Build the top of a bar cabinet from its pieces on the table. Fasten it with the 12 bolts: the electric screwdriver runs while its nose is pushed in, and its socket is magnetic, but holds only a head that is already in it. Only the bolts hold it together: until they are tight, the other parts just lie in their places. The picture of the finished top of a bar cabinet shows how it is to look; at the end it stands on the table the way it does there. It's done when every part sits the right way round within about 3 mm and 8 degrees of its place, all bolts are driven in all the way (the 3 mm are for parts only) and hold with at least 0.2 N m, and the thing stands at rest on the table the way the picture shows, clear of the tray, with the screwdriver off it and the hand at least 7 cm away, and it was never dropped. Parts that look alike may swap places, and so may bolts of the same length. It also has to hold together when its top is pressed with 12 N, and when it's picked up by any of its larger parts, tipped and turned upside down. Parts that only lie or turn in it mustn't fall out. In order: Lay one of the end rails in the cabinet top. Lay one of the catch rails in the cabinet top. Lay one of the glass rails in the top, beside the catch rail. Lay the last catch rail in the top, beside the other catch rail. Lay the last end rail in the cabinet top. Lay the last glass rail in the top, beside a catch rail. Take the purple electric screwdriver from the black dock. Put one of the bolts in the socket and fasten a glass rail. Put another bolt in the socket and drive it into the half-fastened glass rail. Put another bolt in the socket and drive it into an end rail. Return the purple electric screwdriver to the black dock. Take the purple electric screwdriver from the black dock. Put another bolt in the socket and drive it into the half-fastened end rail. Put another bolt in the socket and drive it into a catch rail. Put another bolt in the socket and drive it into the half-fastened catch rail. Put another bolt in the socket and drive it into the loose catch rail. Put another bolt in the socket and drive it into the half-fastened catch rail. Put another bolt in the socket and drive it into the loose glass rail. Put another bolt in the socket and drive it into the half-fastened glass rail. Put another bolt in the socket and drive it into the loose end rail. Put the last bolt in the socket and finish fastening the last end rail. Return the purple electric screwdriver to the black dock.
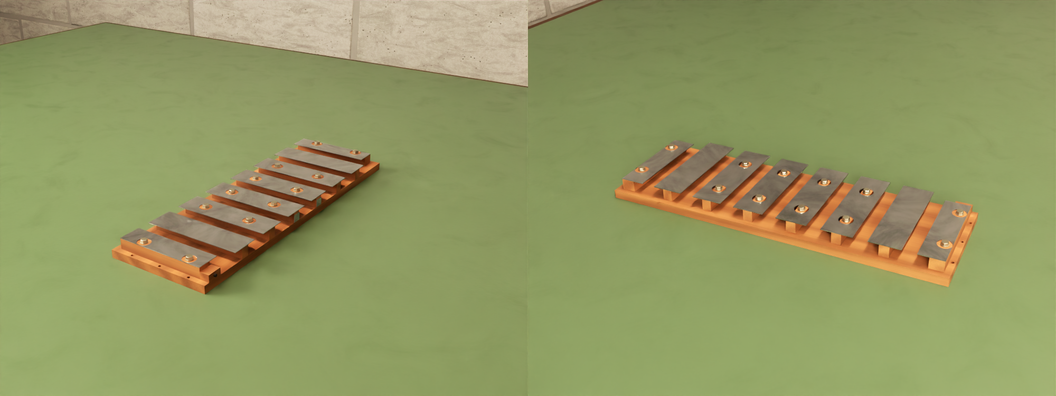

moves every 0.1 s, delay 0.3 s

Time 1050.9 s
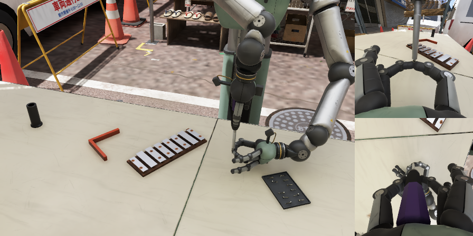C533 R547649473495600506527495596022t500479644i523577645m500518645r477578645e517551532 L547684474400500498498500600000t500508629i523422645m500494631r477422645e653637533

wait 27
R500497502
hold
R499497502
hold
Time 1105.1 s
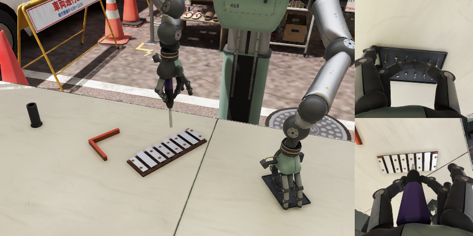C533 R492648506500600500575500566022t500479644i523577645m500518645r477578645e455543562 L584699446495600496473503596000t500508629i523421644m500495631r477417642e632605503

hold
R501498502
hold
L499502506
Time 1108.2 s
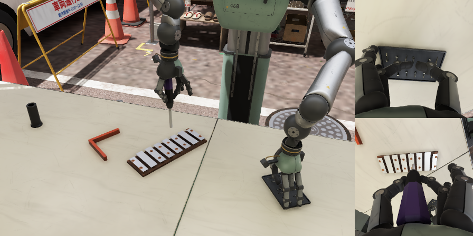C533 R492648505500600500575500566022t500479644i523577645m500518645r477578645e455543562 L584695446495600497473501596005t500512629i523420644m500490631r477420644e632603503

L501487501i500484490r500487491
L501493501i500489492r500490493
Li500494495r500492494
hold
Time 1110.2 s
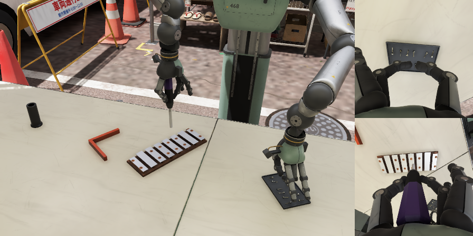C533 R492648505500600500575500566022t500479644i523577645m500518645r477578645e455543562 L584688446495600497473501596006t500512629i523398629m500489631r477397629e635601502

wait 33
L500499502499501500500
L501501501499506500500
L502505501499511500500
L501510501498518501500
L501515502497523501500
L502517502496522500500
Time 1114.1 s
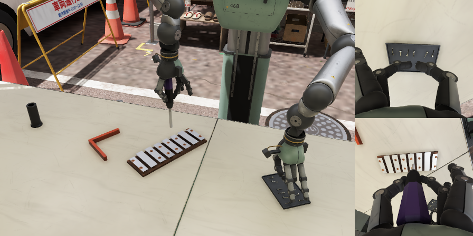C533 R492648506500600500575500566022t500479644i523577645m500518645r477578645e455543562 L584689446494600497481502598006t500512629i523398629m500489631r477397629e635601502

L502517502497518500500
L501515502498511500500
L500511501499505500500
L501507501
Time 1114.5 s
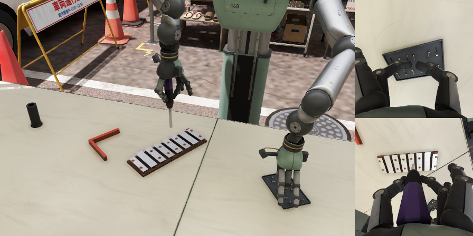C533 R492648505500600500575500566022t500479644i523577645m500518645r477578645e455543562 L584697446493600494513507599006t500512629i523398629m500489631r477397629e636604503

L501504502
L501503502
L501503501
L501502501
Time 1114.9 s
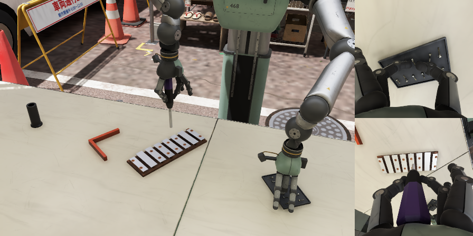C533 R492648505500600500575500566022t500479644i523577645m500518645r477578645e455543562 L584701446492600494518507598006t500512629i523398629m500489631r477397629e635605504

L501501502t500498500m500502500
Lt500496500m500505500
L501501501m500505500
L501501501t500497501m500505500
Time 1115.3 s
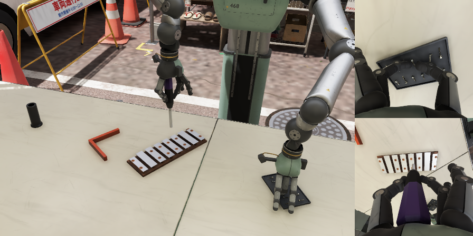C533 R492648506500600500575500566022t500479644i523577645m500518645r477578645e455543562 L585702446492600494518507598005t500512628i523398629m500489631r477397629e635605504

Lt500497501
Lt500501500m500502499
Lt500499499i500502502m500505497r500502502
L500501501i500505504r500505504
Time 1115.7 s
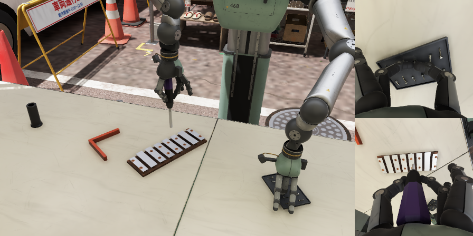C533 R492648506500600500575500566022t500479644i523577645m500518645r477578645e455543562 L585702446492600494518507598000t500508629i523398629m500494631r477397629e635606504

Lt500498499i500506505r500506505
L500497502i500505504r500505504
L500494502i500506504r500506505
L500488501i500505504r500506504
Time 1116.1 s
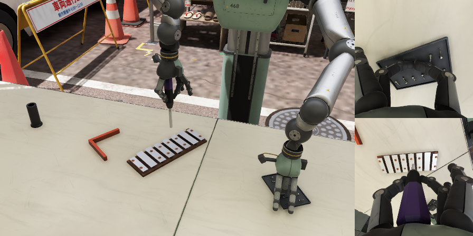C533 R492648506500600500575500566022t500479644i523577645m500518645r477578645e455543562 L585702446492600494518507598000t500509628i523402633m500494630r477402633e635606504

L500484501t500497498i500506504m500505497
L500484501t500496498i500507504m500506497r500503502
L501488500r500507504
L501493501i500507504m500507496
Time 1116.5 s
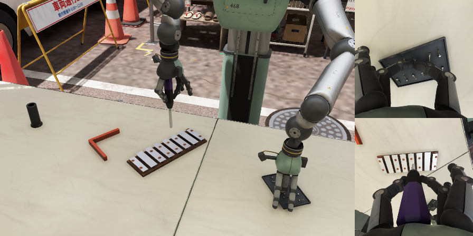C533 R492648505500600500575500566022t500479644i523577645m500518645r477578645e455543562 L584698446492600494518507598000t500509628i523408637m500495630r477409638e637604503

Li500507504r500507504
Li500507504r500506503
Li500505502r500506503
Lr500505502
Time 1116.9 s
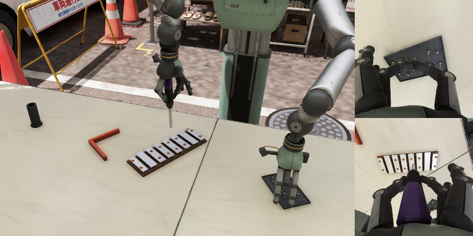C533 R492648505500600500575500566022t500479644i523577645m500518645r477578645e455543562 L584695446492600494518507598000t500509628i523415642m500495630r477414641e637603503

Lt500498498i500499499m500504498r500501500
Li500495498r500496498
Lt500497498i500493497r500494497
Li500494497r500494497
Lr500496498
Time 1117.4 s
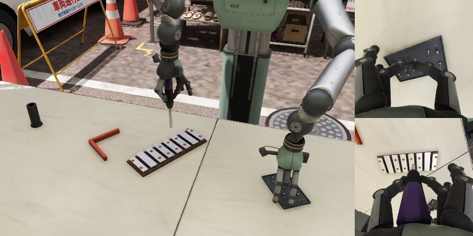C533 R492648505500600500575500566022t500479644i523577645m500518645r477578645e455543562 L584695446492600494518507598000t500509628i523421644m500495630r477421644e637603503

Li500498498r500497498
Li500498499
hold
hold
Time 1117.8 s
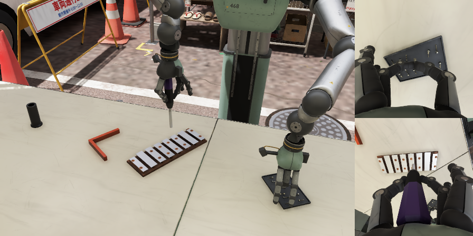C533 R492648505500600500575500566022t500479644i523577645m500518645r477578645e455543562 L584695446492600494518507598000t500509628i523414641m500495630r477414641e637603503

Lr500499500
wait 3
Lt500497498
hold
hold
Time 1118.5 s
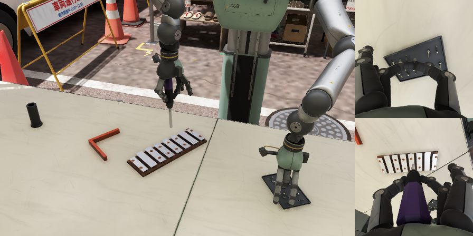C533 R492648505500600500575500566022t500479644i523577645m500518645r477578645e455543562 L584695446492600494518507598000t500508628i523412640m500496630r477412640e637603503

hold
hold
hold
Lt500498499
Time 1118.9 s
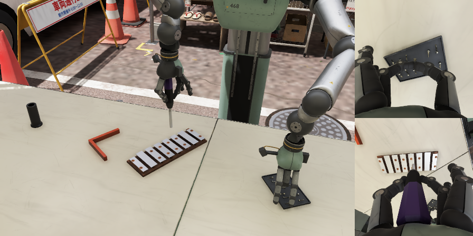C533 R492648505500600500575500566022t500479644i523577645m500518645r477578645e455543562 L584695446492600494518507598000t500508628i523413640m500496630r477413640e637603503

hold
hold
hold
hold
Li500501500r500501500
hold
Li500501501r500501501
hold
Li500501501r500501501
hold
hold
Lr500501500
hold
hold
hold
hold
hold
Li500501500
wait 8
R501498501 L500498501
R504497499500499500500 L499495503500500502500
R508497497 L497492505500499505500m500504498
R514496494501497501500 L492489510501499512500
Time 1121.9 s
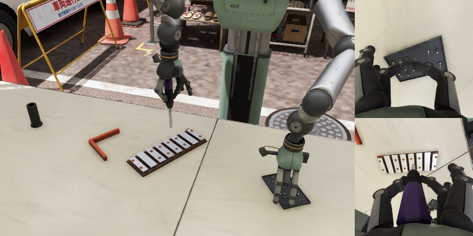C533 R492648505500600500575500566022t500479644i523577645m500518645r477578645e455543562 L584695446492600494518507598000t500508628i523415641m500496630r477415641e637603503

R519495491501496501500 L485488515502498520500e534507509
R524494487501495501500 L478489520502497530500m500505497
R526494485501494501500 L472491525503497537500
R527494485501494501500 L467493529505497542500
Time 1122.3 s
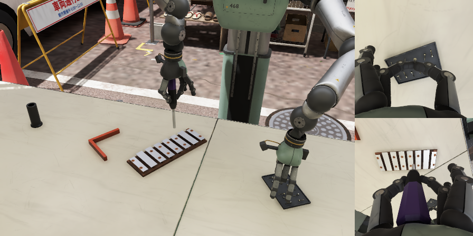C533 R498647502500600501573499569022t500479644i523577645m500518645r477578645e460543557 L579690450475597495514509599000t500508628i523415641m500496630r477415641e648605505

R526494485501494501500 L463494530505497544500
R525494484501494501500 L462495529506497545500
R525494484501494501500 L462496528506498545500
R525495486501494501500e532498483 L468497524505498540500
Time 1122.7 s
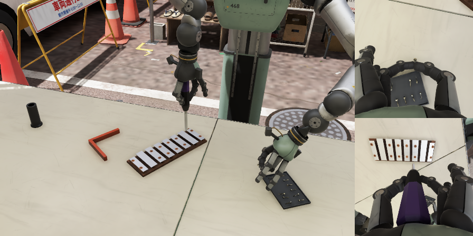C533 R509645496498600503566499575022t500479644i523577645m500518645r477578645e470542549 L564687461426567497504509600000t500508628i523415641m500496630r477415641e664619519

R526496487501494500500 L474498521505499534500
R526494486501494500500 L482498517504500525500
R526493485501494501500 L488499512502500516500
R526494486501494501500 L494499507501499508500
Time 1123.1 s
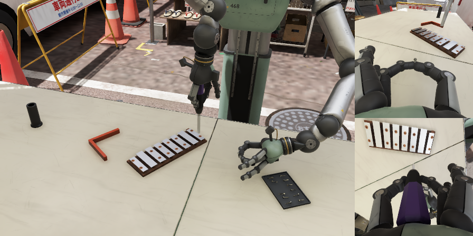C533 R521644489497600505559498581022t500479644i523577645m500518645r477578645e484541542 L549684470401515498498502600000t500508628i523415641m500496630r477415641e658635531

R527496487501495500500
R527499486501497500500
R527501485500498500500
R524503486 L499499501
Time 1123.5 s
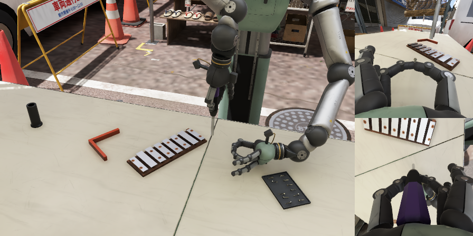C533 R533642482495600507552497586022t500479644i523577645m500518645r477578645e498542537 L546684473400500497497499600000t500508628i523415641m500496630r477415641e653638533

R519504488
R514505492
R510504495
R505503498
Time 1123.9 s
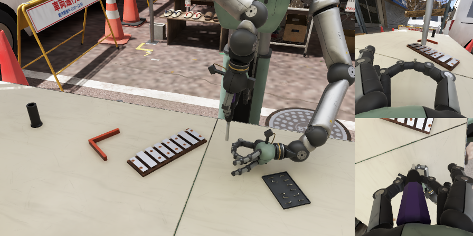C533 R543643476495600507550496586022t500479644i523577645m500518645r477578645e509546534 L546684473400500497497499600000t500508628i523415641m500496630r477415641e653638533

R500503500
hold
hold
hold
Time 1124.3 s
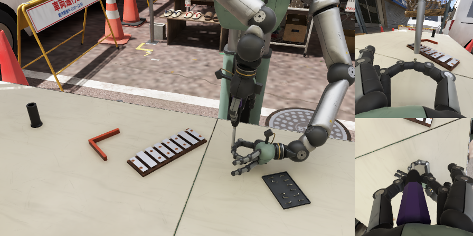C533 R547646473495600507550497586022t500479644i523577645m500518645r477578645e516549532 L546684473400500497497499600000t500508628i523415641m500496630r477415641e653638533

hold
hold
hold
hold
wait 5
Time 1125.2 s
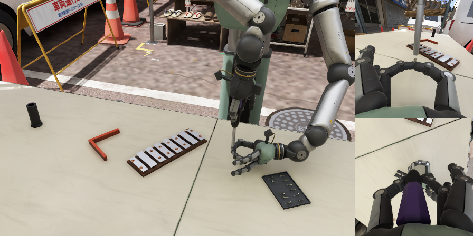C533 R547646473495600507550497586022t500479644i523577645m500518645r477578645e516550532 L546684473400500497497499600000t500508628i523415641m500496630r477415641e653638533

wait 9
Lt500497499i500502501m500505497r500502501
Li500504502r500504502
Li500505503r500505503
Li500505502r500505503
Li500504502r500504502
Lm500506496
hold
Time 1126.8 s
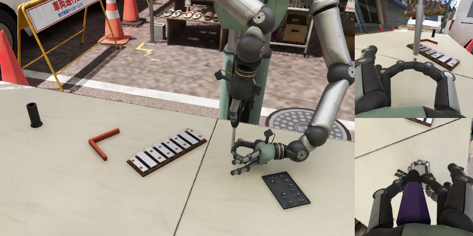C533 R547646473495600507550497586022t500479644i523577645m500518645r477578645e516550532 L546684473400500497497499600000t500507628i523420644m500496631r477419644e653638533

hold
Rm500465480
hold
hold
hold
Lr500501500
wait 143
R500499502500499500500
R500499501501498500500
R499499501501496500500
R498500500500493500500
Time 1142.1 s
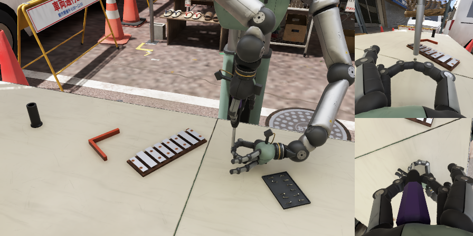C533 R547646473495600507550497587022t500479644i523577645m500518645r477578645e516550532 L546684473400500497497499600000t500507628i523422645m500496631r477423645e653638533

R498500500501492500500
R498500501501493500500
R500500502500495500500
R499499502
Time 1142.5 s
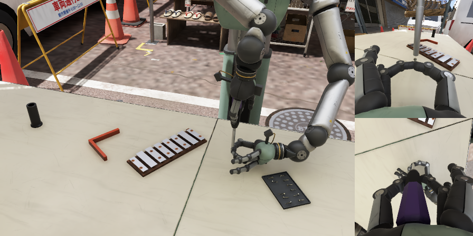C533 R547647473494600507543496590022t500479644i523577645m500518645r477578645e518550532 L546684473400500497497499600000t500507628i523422645m500496631r477423645e653638533

hold
hold
hold
hold
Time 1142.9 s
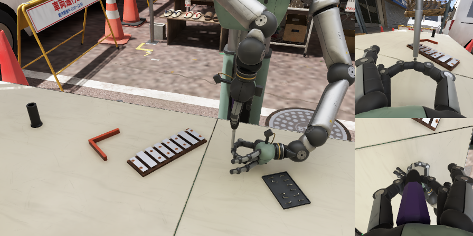C533 R547647473494600508538495593022t500479644i523577645m500518645r477578645e519550532 L546684473400500497497499600000t500507628i523422645m500496631r477423645e653638533

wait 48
R500499502500499499500
R500500502500498499500
R499502503500498500500
R499502503
R500501503
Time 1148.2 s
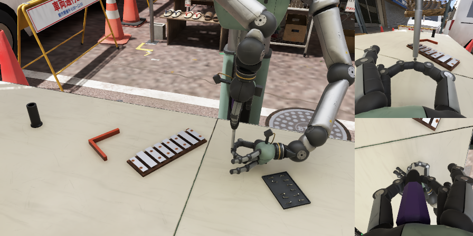C533 R547648473495600508536495593022t500479644i523577645m500518645r477578645e518550532 L546684473400500497497499600000t500507628i523422645m500496631r477423645e653638533

R500499502
hold
hold
hold
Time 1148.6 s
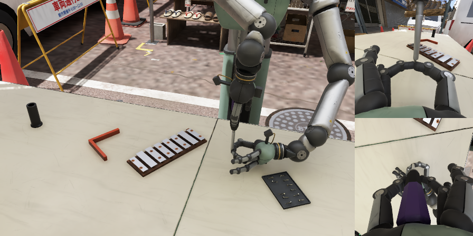C533 R547649473494600508535495593022t500479644i523577645m500518645r477578645e518551532 L546684473400500497497499600000t500507628i523422645m500496630r477423645e653638533

hold
hold
hold
hold
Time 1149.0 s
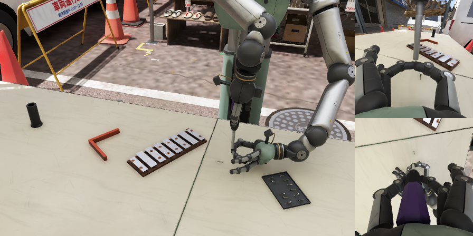C533 R547649473494600508535495593022t500479644i523577645m500518645r477578645e518551532 L546684473400500497497499600000t500507628i523422645m500496630r477423645e653638533

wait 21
R499499502
R500500502
hold
R499499501
R499497501
R499496502
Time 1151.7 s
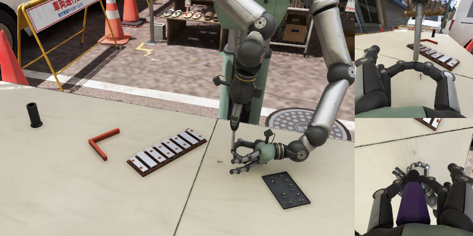C533 R547649473494600508535495593022t500479644i523577645m500518645r477578645e519551532 L546684473400500497497499600000t500507628i523422645m500496630r477423645e653638533

hold
hold
hold
hold
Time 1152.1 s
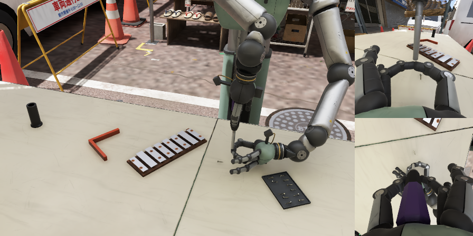C533 R547649473494600508535495593022t500479644i523577645m500518645r477578645e519551532 L546684473400500497497499600000t500507628i523422645m500496630r477423645e653638533

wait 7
R499496502
R499495502
R499494502
R499494503
R499494502
R500495501
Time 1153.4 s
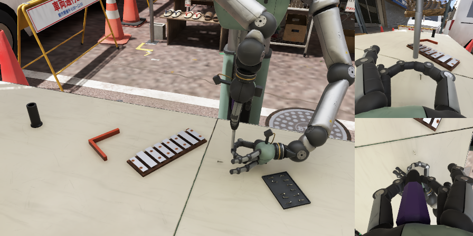C533 R547648473494600508535495593022t500479644i523577645m500518645r477578645e519550532 L546684473400500497497499600000t500507628i523422645m500496630r477423645e653638533

hold
hold
hold
hold
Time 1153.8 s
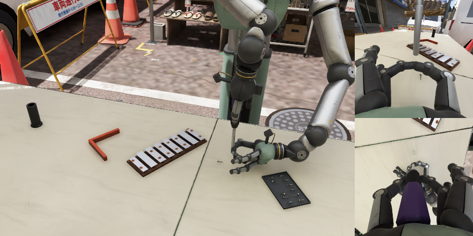C533 R547646473494600508535495593022t500479644i523577645m500518645r477578645e519549532 L546684473400500497497499600000t500507628i523422645m500496630r477423645e653638533

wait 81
Rm500465481
hold
hold
hold
hold
hold
hold
hold
hold
hold
hold
hold
hold
hold
hold
hold
hold
hold
hold
hold
hold
hold
hold
hold
hold
hold
hold
hold
hold
hold
hold
hold
hold
hold
hold
hold
hold
hold
hold
hold
hold
hold
hold
hold
hold
hold
hold
hold
R497498504500501500500 L499498502499501497500t500498499i500499499m500505497r500498499
R492498506500502500500 L499498503499501491500t500501500i500490495m500500499r500489495
R484498510499503500500 L498498505498500481500t500504501i500483490m500495500r500484492e519488496
R476499517498506499500 L497497507497501470500t500505501i500482489m500493500r500481489
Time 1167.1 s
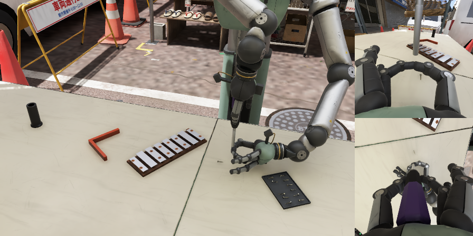C533 R547646473494600508536495593022t500479644i523577645m500518645r477578645e518549532 L546684474400500498498499600000t500507628i523422645m500496630r477423645e653638533

R470499522498508499500e459491508 L496495508497502461500i500485489r500486490
R467500524498509499500 L494496509497503454500r500490492
R465501525498509499500 L493497508496503450500i500494495
R462500524499510499500 L492499507496504447500e431458448
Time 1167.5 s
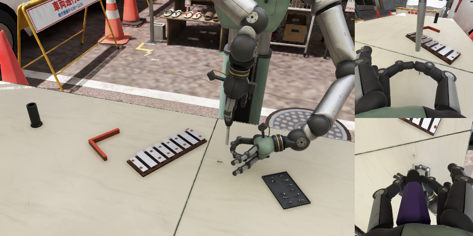C533 R541647476495600507541496591022t500479644i523577645m500518645r477578645e508547533 L545684475404527499499502600000t500510628i523407637m500493630r477408637e660633531

R460498524499510499500 L493502508497505449500
R459498525498510499500 L493502506497505455500e401449466
R460499527498511499500 L495505507498504464500e408450482
R460498528499511500500 L498504503499502476500
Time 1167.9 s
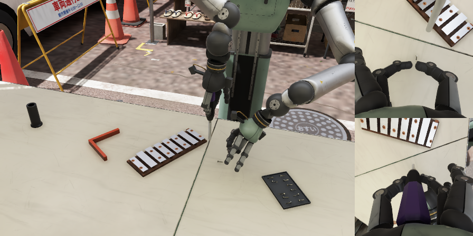C533 R523647487497600505555498584021t500479644i523577645m500518645r477578645e483543541 L543685479453588500507503600005t500512629i523397629m500489630r477398630e637615509

R462498527499510500500 L500503503500501487500e458483503
R467500524499509499500 L502503503500501494500
R473500519499508499500
R480500514499506500500
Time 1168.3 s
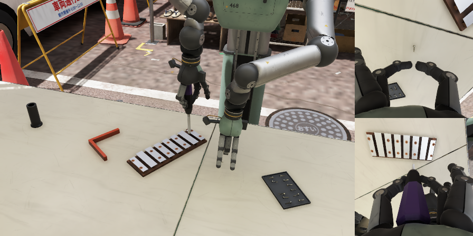C533 R507647497499600502566499575021t500479644i523577645m500518645r477578645e468543550 L542688480495600500513500599005t500512629i523397629m500489630r477398630e613602504

R488499509
R496499504500501500500
R500498501e503498499
hold
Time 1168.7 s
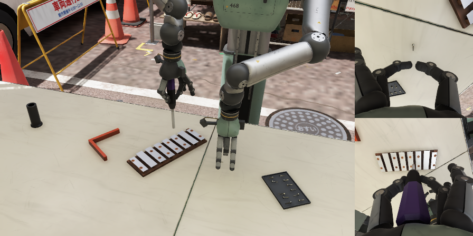C533 R494648505500600500575500566021t500479644i523577645m500518645r477578645e456544560 L542688480500600500514500599005t500512629i523397629m500489630r477398630e608600505

hold
hold
hold
hold
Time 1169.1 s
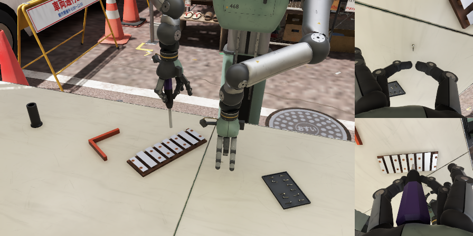C533 R492648506500600500575500566021t500479644i523577645m500518645r477578645e455543562 L542689480500600500514500599005t500512629i523397629m500489630r477398630e608601504

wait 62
L501500501
L500504500500499501500e497498501
L499509500500498502500
L497514500500497503500e498501501
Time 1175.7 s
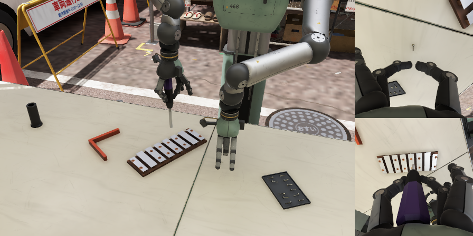C533 R492648506500600500575500566021t500479644i523577645m500518645r477578645e455543562 L542689480500600500514500599005t500512629i523397629m500489630r477398630e608601504

L496518501500497503500
L496518500500497503500
L497518501500497503500
L499512502
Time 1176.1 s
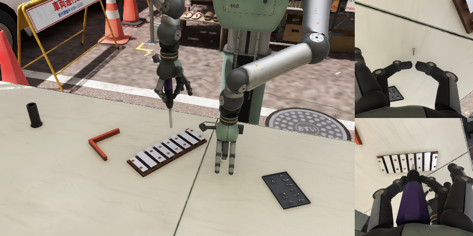C533 R492648506500600500575500566021t500479644i523577645m500518645r477578645e455543562 L541695480497600501510500600005t500512629i523397629m500489630r477398630e608601505

L500506501500500501500
L501504501500500501500
L501504502
L501503502
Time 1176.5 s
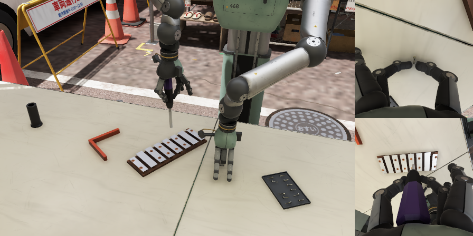C533 R492648506500600500575500566021t500479644i523577645m500518645r477578645e455543562 L539701480494600501507500600005t500512629i523397629m500489630r477398630e607605506

L501502501
hold
hold
Lt500498500m500502500
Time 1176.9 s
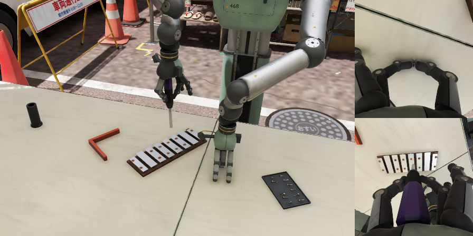C533 R492648506500600500575500566021t500479644i523577645m500518645r477578645e455543562 L539702480494600501507500600005t500512629i523397629m500489630r477398629e607606507

Lt500495500m500505500
hold
Lt500496500m500505500
Lt500501500m500501500
Lt500499499i500502502m500503498r500501501
L502499501t500498498i500506505m500504497r500504503
